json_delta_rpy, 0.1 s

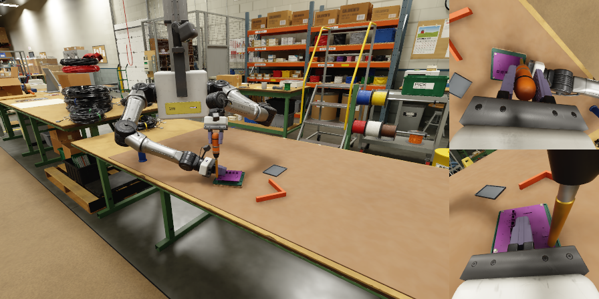R 540 174 50, 32 92 -23, 94 -33 1, 0. L 570 141 208, 31 -10 -94, -30 -95 0, 31. Base. Camera 1561 51 537, -93 12 -35, 14 99 -2

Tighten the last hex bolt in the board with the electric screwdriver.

{"right": {"grip": 0.01}, "left": {"grip": 0.01}}
